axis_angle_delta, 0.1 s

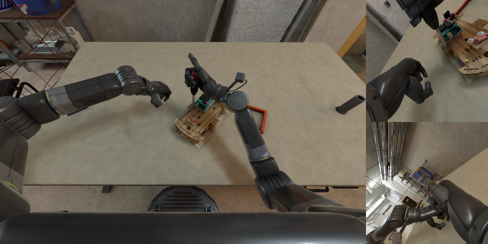R 498 16 238, -9 99 8, 99 9 9, 0, tips 67 94 79, 22 35 73, 5 29 63, -11 29 64, -30 56 80. L 510 94 78, 0 0 -100, -76 65 0, 4, tips 18 -33 106, 18 -61 107, 6 -43 74, -10 -40 66, -22 -39 59. Base. Head 0 55. Camera 91 1 589, 53 0 -85, 0 -100 0

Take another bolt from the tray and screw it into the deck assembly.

right position: 0.1 -0.2 2.9; rotation: 0.95 -0.28 -0.10 0.3; thumb: -0.3 0.1 0.0; index: 0.0 0.0 -0.2; middle: 0.0 0.2 -0.2; ring: 0.0 0.2 -0.3; little: 0.0 0.1 0.1
left position: 0.0 0.0 0.0; rotation: 0.99 -0.16 -0.05 0.1; gripper: 0.4; thumb: 0.0 -0.1 0.0; index: -0.1 0.1 0.0; middle: 0.0 0.0 0.0; ring: 0.0 -0.1 -0.1; little: 0.0 0.0 0.0
base: 0.0 0.0 0.0
